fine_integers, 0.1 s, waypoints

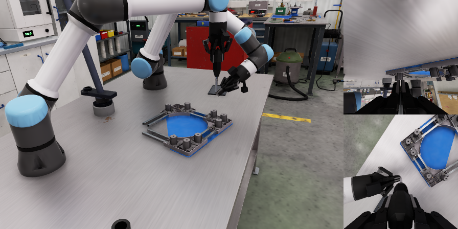R 493 228 1010, 0 1 -100, -79 -61 -1, 34. L 513 244 842, -62 -53 -58, 65 -76 1, 2. Camera 791 -895 1283, -39 81 -43, 91 41 -4
49302,22838,101024,-28073,13778,31,3365,51261,24390,84231,23857,8699,-12227,179

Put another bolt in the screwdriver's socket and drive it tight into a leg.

49327,22812,101094,-28189,13706,-110,2461,51240,24413,84232,23877,8738,-12196,0
